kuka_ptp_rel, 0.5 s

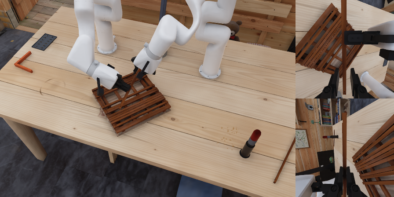R joints 5 8 12 128 80 58 141, 488 -21 202, 0 89 -46, 0 -46 -89, 7. L joints -3 -14 34 132 40 51 7, 409 26 240, 1 -45 -89, -1 -89 45, 26. Camera 1209 348 1122, -59 -21 -78, -32 95 -1

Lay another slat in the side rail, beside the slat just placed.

R: GRIP(0.0)
L: PTP_REL {A1 0.29, A2 1.91, A3 0.79, A4 0.21, A5 0.10, A6 -1.97, A7 0.11}
L: GRIP(20.5)
